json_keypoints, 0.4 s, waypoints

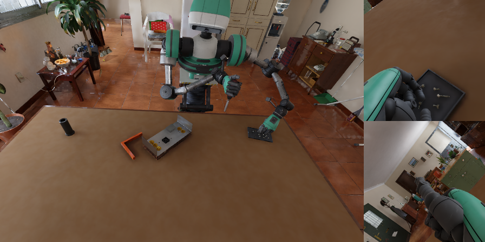R 476 163 1126, 56 83 8, 82 -56 9, 0, tips 67 94 79, 22 39 72, 5 33 61, -11 32 61, -28 42 71. L 414 380 780, -19 -18 -97, -79 61 5, 5, tips 17 -33 106, 18 -62 108, 6 -43 74, -10 -41 66, -21 -39 59. Base. Camera 1157 -175 1515, -74 5 -68, 1 100 7
{"right": {"points": [408.7, 63.8, 1116.6, 467.6, 168.5, 1124.9, 484.0, 157.2, 1126.7], "thumb": [66.8, 93.9, 79.4], "index": [21.5, 39.1, 72.0], "middle": [5.2, 32.8, 60.7], "ring": [-11.4, 31.8, 60.6], "little": [-28.1, 41.7, 71.0]}, "left": {"points": [437.4, 401.6, 896.0, 404.6, 387.8, 780.7, 424.0, 372.9, 779.6], "thumb": [17.4, -32.9, 106.1], "index": [17.9, -61.8, 107.6], "middle": [5.9, -43.1, 73.6], "ring": [-9.5, -40.6, 66.3], "little": [-21.4, -38.8, 59.5]}, "base": [0.0, 0.0, 0.000]}

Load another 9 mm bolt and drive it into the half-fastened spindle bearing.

{"right": {"points": [408.6, 63.8, 1117.4, 467.5, 168.6, 1125.3, 483.9, 157.3, 1127.1], "thumb": [64.0, 95.3, 79.7], "index": [21.7, 39.4, 68.2], "middle": [5.2, 34.9, 56.8], "ring": [-11.6, 33.3, 58.0], "little": [-28.3, 42.5, 69.7]}, "left": {"points": [429.4, 391.5, 876.0, 396.7, 377.8, 760.7, 416.2, 362.7, 759.6], "thumb": [17.4, -32.7, 106.1], "index": [17.4, -61.8, 107.5], "middle": [5.7, -43.0, 73.7], "ring": [-9.5, -40.6, 66.4], "little": [-21.3, -38.8, 59.5]}, "base": [0.0, 0.1, 0.000]}
